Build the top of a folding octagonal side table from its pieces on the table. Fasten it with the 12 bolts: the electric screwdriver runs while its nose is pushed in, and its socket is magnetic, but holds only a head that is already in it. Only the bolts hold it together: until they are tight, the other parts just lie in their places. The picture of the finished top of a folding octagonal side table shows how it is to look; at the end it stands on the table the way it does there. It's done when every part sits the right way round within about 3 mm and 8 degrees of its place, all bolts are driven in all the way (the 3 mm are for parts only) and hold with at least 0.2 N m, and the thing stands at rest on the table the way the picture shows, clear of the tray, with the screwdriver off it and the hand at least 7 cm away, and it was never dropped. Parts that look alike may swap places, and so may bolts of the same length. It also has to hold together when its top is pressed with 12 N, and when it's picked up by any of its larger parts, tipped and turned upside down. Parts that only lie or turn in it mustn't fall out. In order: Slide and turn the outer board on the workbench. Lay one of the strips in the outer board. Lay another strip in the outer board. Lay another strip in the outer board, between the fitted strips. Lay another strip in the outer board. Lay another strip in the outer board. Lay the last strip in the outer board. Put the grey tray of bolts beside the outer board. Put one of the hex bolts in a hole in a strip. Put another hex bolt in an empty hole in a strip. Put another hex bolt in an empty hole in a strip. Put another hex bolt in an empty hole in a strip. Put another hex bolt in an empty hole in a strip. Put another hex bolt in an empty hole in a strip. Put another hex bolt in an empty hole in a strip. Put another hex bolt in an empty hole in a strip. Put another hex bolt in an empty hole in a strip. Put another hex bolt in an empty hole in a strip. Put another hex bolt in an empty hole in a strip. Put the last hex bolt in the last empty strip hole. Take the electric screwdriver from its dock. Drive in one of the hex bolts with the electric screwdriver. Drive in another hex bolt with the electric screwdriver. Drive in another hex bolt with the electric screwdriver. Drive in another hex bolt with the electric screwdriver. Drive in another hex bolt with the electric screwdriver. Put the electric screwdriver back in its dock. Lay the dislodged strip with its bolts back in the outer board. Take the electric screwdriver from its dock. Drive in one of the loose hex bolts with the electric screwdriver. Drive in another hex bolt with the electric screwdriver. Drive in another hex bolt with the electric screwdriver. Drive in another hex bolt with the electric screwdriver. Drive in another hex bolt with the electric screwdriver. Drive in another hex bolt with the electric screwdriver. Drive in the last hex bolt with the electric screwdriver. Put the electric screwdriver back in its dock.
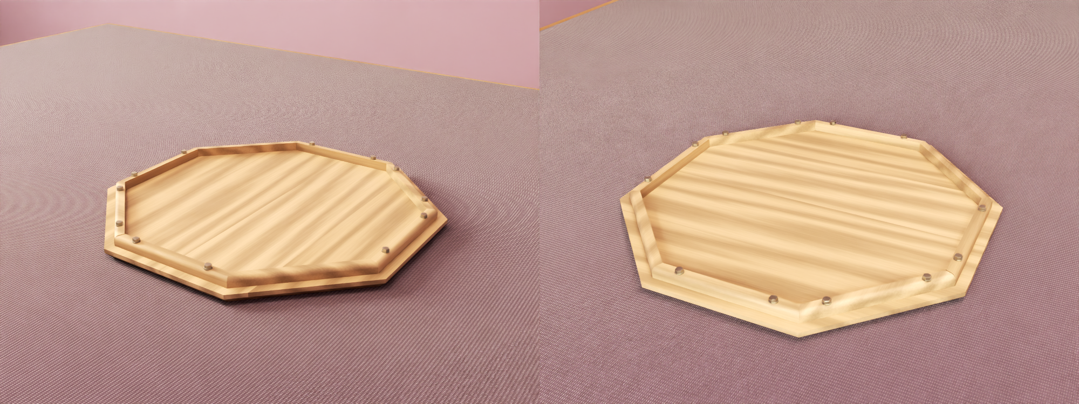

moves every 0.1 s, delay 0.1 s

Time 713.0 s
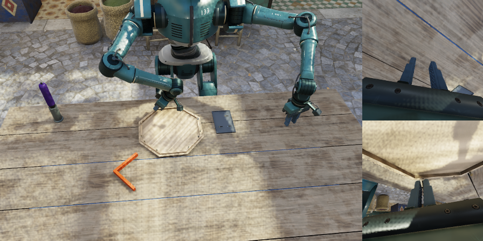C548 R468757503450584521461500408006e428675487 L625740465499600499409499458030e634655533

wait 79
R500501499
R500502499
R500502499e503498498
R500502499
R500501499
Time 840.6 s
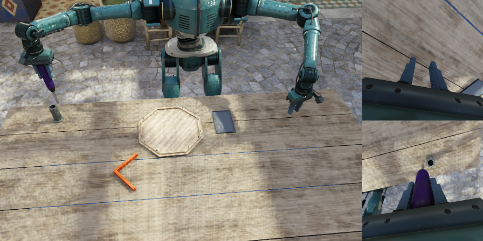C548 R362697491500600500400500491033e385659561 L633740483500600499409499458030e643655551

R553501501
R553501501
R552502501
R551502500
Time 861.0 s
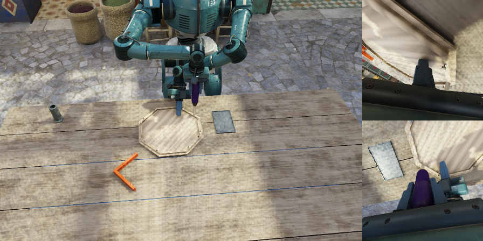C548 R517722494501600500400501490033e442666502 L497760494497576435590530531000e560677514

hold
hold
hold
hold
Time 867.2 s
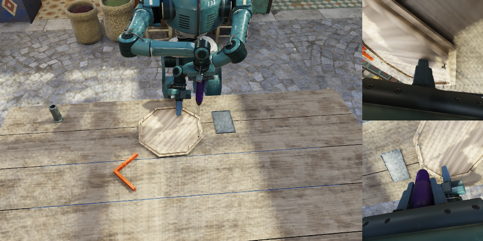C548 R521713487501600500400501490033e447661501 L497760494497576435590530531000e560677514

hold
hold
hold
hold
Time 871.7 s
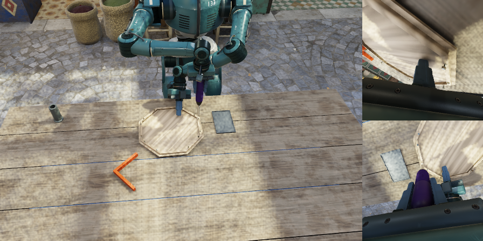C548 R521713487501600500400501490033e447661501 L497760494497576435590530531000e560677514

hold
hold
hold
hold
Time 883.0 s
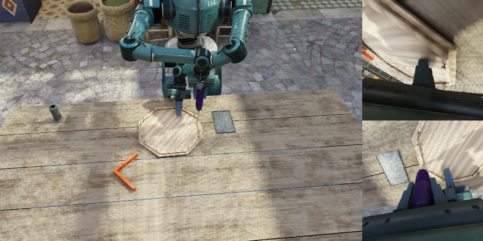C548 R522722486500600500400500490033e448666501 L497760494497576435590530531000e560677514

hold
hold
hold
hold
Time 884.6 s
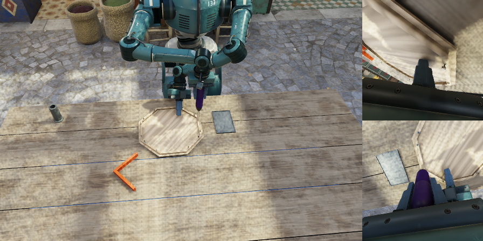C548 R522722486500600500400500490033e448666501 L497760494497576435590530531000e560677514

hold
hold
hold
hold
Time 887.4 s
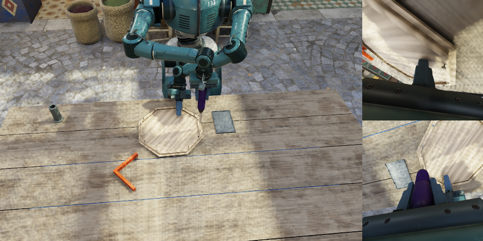C548 R524713472501600501400501490033e454661500 L497760494497576435590530531000e560677514

R501497481
R501498491
hold
R500500499
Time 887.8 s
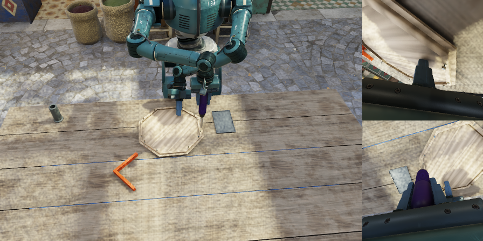C548 R524713467501600500400501491033e456660500 L497760494497576435590530531000e560677514

hold
hold
hold
hold
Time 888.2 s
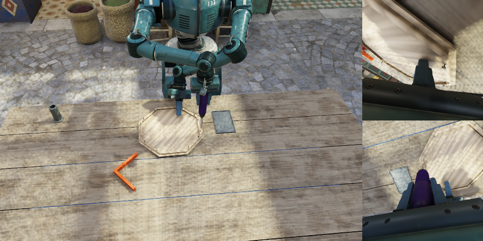C548 R524713467501600500400501490033e456660500 L497760494497576435590530531000e560677514

hold
hold
hold
hold
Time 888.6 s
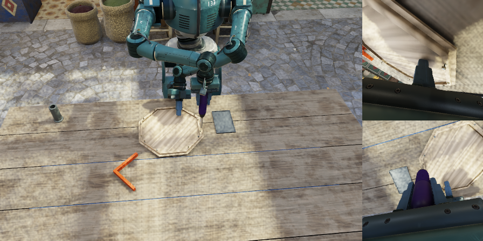C548 R524713467501600500400501490033e456660500 L497760494497576435590530531000e560677514

hold
hold
hold
hold
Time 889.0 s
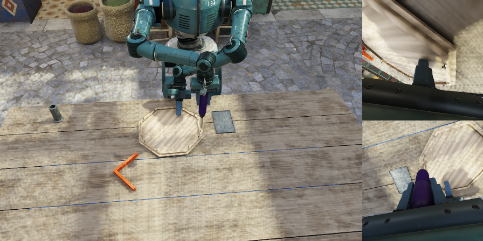C548 R524713467501600500400501491033e456660500 L497760494497576435590530531000e560677514

hold
hold
hold
hold
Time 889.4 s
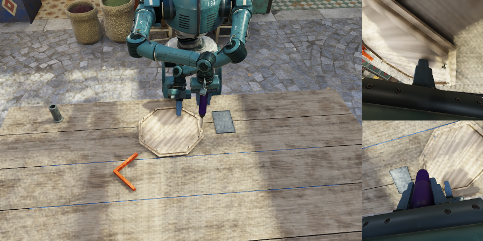C548 R524713467501600500400501491033e456660500 L497760494497576435590530531000e560677514

hold
hold
hold
hold
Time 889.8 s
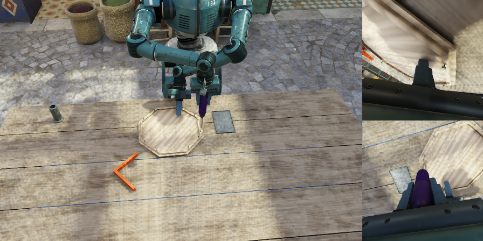C548 R524713467501600500400501491033e456660500 L497760494497576435590530531000e560677514

hold
hold
hold
hold
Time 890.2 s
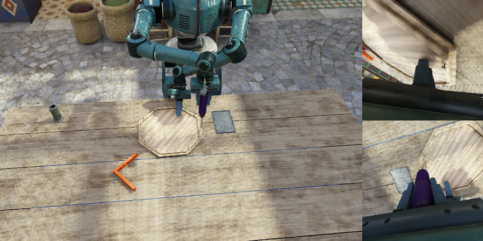C548 R524713467501600500400501490033e456660500 L497760494497576435590530531000e560677514

hold
hold
hold
hold
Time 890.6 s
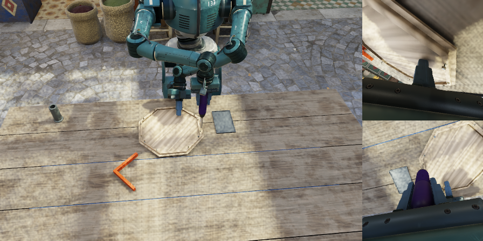C548 R524713467501600500400501490033e456660500 L497760494497576435590530531000e560677514

hold
hold
hold
hold
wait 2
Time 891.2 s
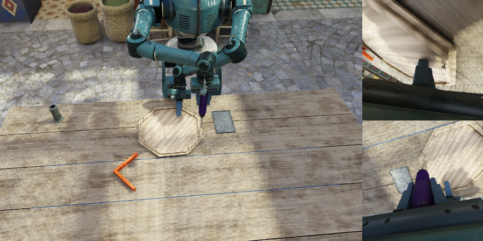C548 R524713467501600500400501490033e456660500 L497760494497576435590530531000e560677514

hold
hold
hold
hold
hold
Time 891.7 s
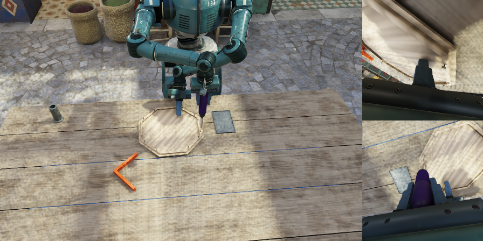C548 R524713467501600500400501490033e456660500 L497760494497576435590530531000e560677514

hold
hold
hold
hold
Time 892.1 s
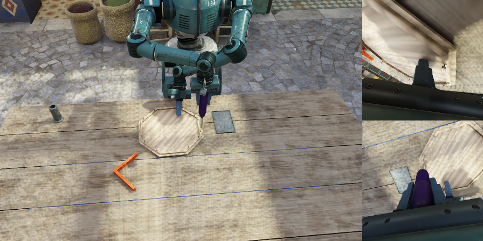C548 R524713467501600500400501490033e456660500 L497760494497576435590530531000e560677514

hold
hold
hold
hold
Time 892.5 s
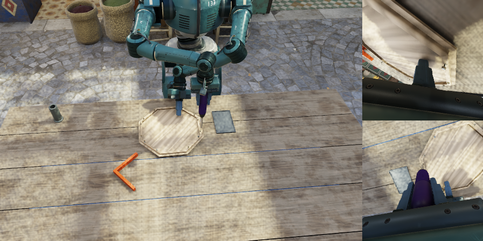C548 R524713467501600500400501490033e456660500 L497760494497576435590530531000e560677514

hold
hold
hold
hold
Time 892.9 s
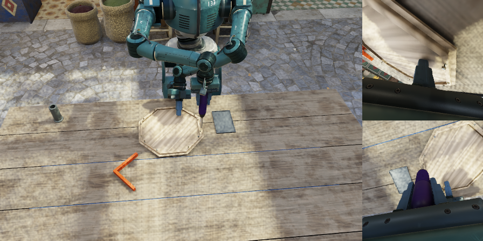C548 R524713467501600500400501490033e456660500 L497760494497576435590530531000e560677514

hold
hold
hold
R499502500
R499506500
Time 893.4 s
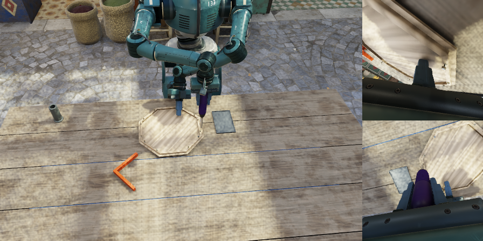C548 R524713467501600500400501490033e456661500 L497760494497576435590530531000e560677514

R499510500
R499513500
R499512500
R499508500
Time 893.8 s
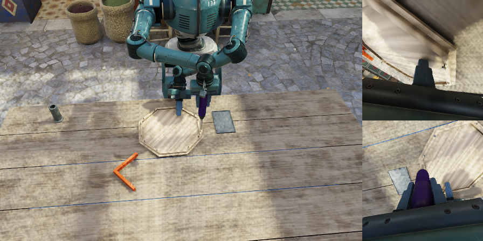C548 R524717467501600500400501490033e455663500 L497760494497576435590530531000e560677514

R499505499
R499505499
R500505499
R500506500
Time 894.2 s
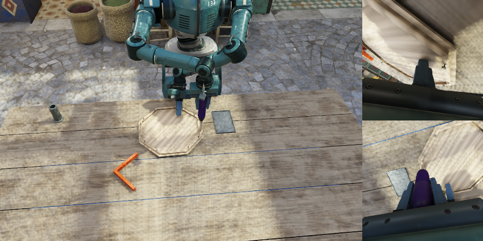C548 R524719467501600500400501490033e455664500 L497760494497576435590530531000e560677514

R500508500
R500509500
hold
R499506499
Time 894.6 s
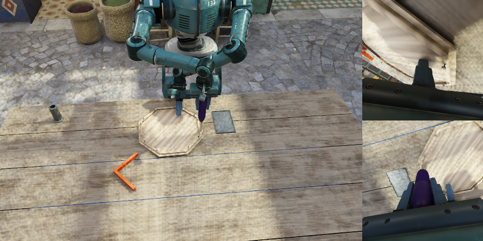C548 R524721467501600500400501490033e455665500 L497760494497576435590530531000e560677514

hold
hold
R499506500
hold
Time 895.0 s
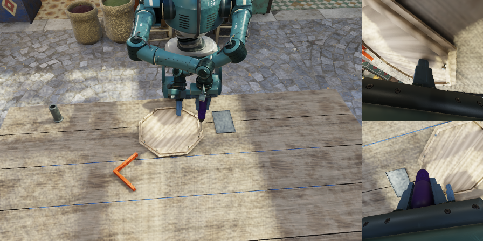C548 R524721467501600500400501490033e455665500 L497760494497576435590530531000e560677514

hold
R499506499
hold
R499506500
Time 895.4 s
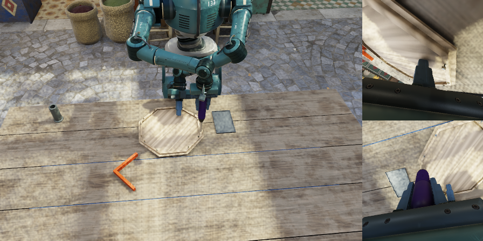C548 R524721467501600500400501490033e455665500 L497760494497576435590530531000e560677514

hold
R499506500
hold
R499506499
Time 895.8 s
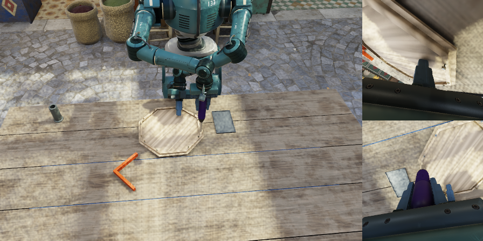C548 R524721467501600499400501490033e455665500 L497760494497576435590530531000e560677514

hold
hold
R500506500
hold
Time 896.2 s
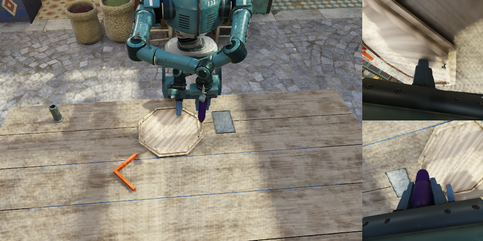C548 R524721467501600500400501490033e455665500 L497760494497576435590530531000e560677514

R500507500
hold
R499507499
hold
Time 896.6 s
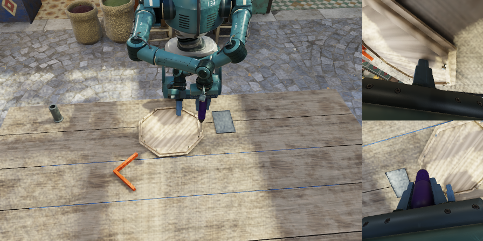C548 R524722467501600499400501490033e455665500 L497760494497576435590530531000e560677514

hold
hold
hold
hold
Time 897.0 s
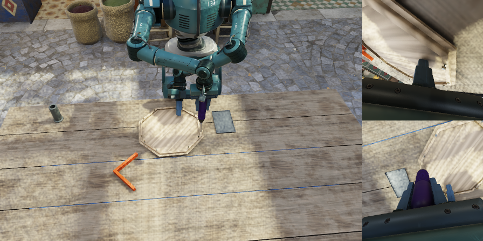C548 R524722467501600500400501490033e455665500 L497760494497576435590530531000e560677514

hold
hold
R499506500
hold
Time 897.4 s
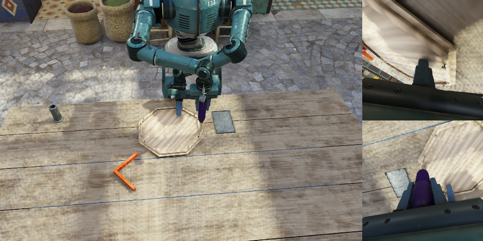C548 R524722467501600500400501490033e455665500 L497760494497576435590530531000e560677514

hold
R499507500
hold
hold
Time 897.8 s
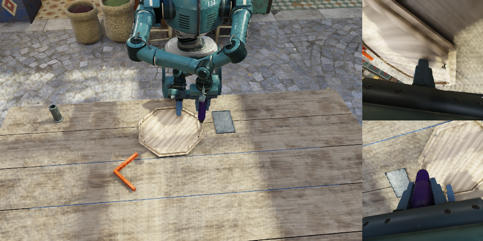C548 R524722467501600499400501490033e455665500 L497760494497576435590530531000e560677514

hold
R499506499
hold
hold
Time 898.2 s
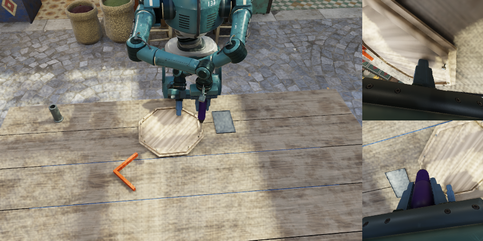C548 R524722467501600500400501490033e455665500 L497760494497576435590530531000e560677514

hold
hold
hold
hold
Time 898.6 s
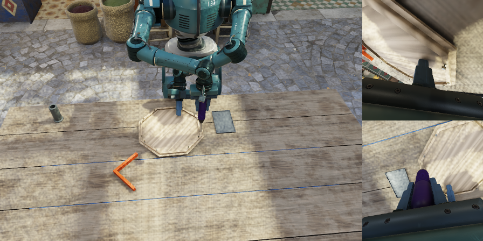C548 R524722467501600500400501490033e455665500 L497760494497576435590530531000e560677514

hold
hold
hold
hold
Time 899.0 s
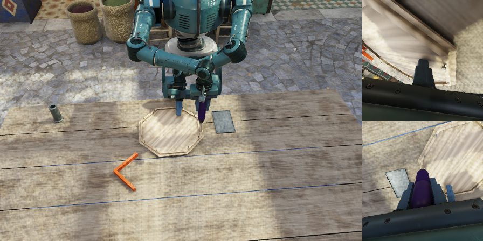C548 R524722467501600500400501490033e455665500 L497760494497576435590530531000e560677514

hold
hold
hold
hold
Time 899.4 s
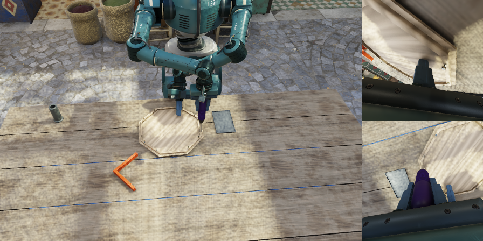C548 R524722467501600500400501490033e455665500 L497760494497576435590530531000e560677514

hold
hold
hold
hold
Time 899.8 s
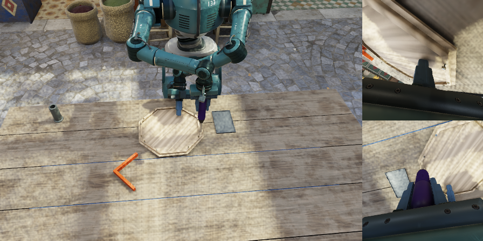C548 R524722467501600500400501490033e455665500 L497760494497576435590530531000e560677514

hold
hold
hold
hold
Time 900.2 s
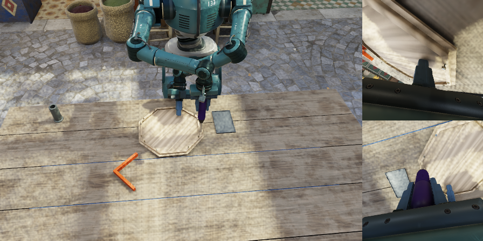C548 R524722467501600500400501490033e455665500 L497760494497576435590530531000e560677514

hold
hold
hold
hold
hold
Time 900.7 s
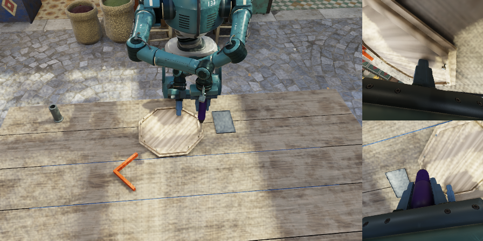C548 R524722467501600500400501490033e455665500 L497760494497576435590530531000e560677514

hold
hold
hold
hold
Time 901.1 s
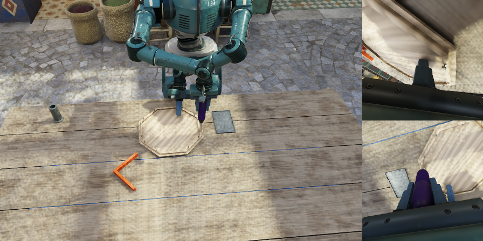C548 R524722467501600500400501490033e455665500 L497760494497576435590530531000e560677514

hold
hold
hold
hold
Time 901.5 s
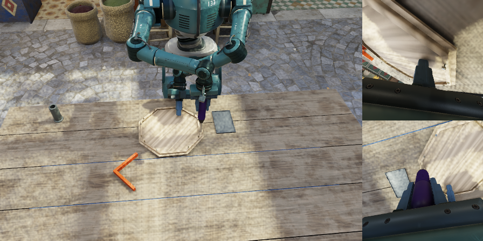C548 R524722467501600500400501490033e455665500 L497760494497576435590530531000e560677514

hold
hold
hold
hold
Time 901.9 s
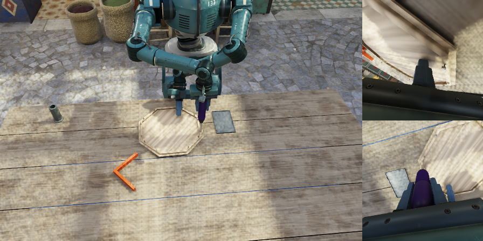C548 R524722467501600500400501490033e455665500 L497760494497576435590530531000e560677514

hold
hold
hold
hold
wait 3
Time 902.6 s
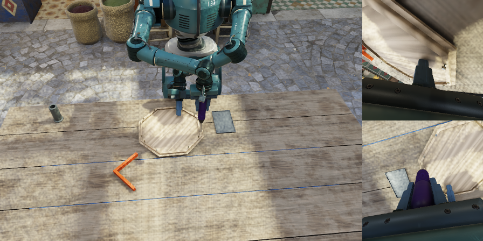C548 R524722467501600500400501490033e455665500 L497760494497576435590530531000e560677514

hold
hold
hold
hold
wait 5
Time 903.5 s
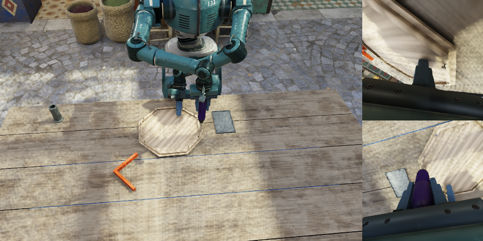C548 R524722467501600500400501490033e455665500 L497760494497576435590530531000e560677514

hold
hold
hold
hold
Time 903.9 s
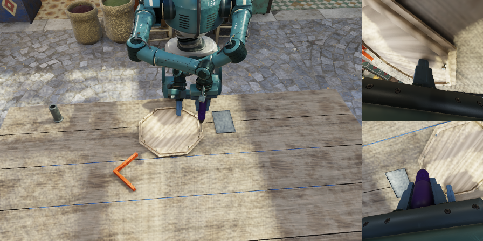C548 R524722467501600500400501490033e455665500 L497760494497576435590530531000e560677514

hold
hold
hold
hold
